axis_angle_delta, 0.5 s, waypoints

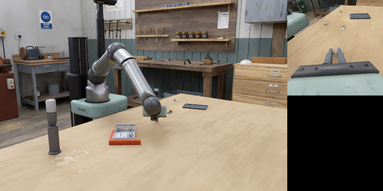R 540 -48 45, -43 77 -47, 88 48 0, 16. Base. Camera 1265 -1087 430, -60 77 -22, 79 61 0

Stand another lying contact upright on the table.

position: 0.6 -0.9 -1.2; gripper: 1.3
base: 0.0 0.0 0.0
